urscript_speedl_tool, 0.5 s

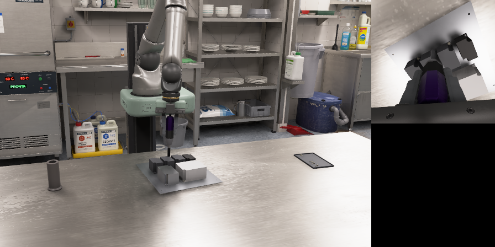R -54 449 1386, -3 100 -9, 100 3 3, 31. Base. Camera 595, 0 29 96, 100 -2 0

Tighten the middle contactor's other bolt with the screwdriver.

speedl(in_tool([-0.001, 0.000, 0.003, -0.01, -0.01, 0.48]), a=5)
rq_move(255)
set_base([0.000, 0.000, 0.000])
